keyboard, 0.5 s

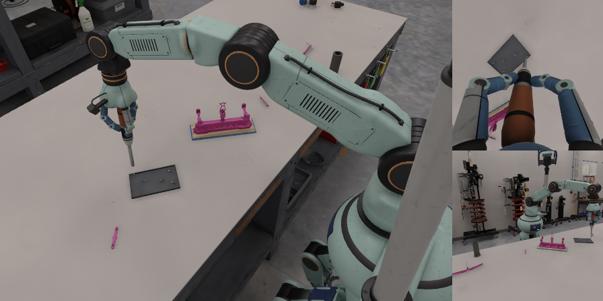R -288 644 700, -6 99 -9, -56 4 82, 22, tips 0 -27 145, 12 6 143, -15 7 143. Base. Camera 836, 0 73 69, 100 1 0

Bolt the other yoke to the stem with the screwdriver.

> d44 r7 w56 k22 q11 j22 x15 thumb 0 0 1 middle 1 0 -1
